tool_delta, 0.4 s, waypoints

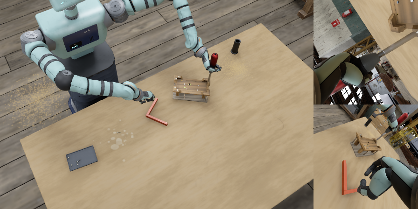R -51 1365 842, 0 100 0, 93 0 36, 5, tips 14 27 90, 15 52 92, 5 36 62. L 336 1275 992, 92 30 -24, 23 6 97, 0, tips 13 -34 102, 18 -39 103, 5 -34 100. Base. Camera 1492, 0 86 52, 100 0 0

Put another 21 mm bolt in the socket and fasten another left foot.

R500500500499500500499t500500500i500499499m500500499 L504500501500500500500t494480490i498520487m500502498 B500499500
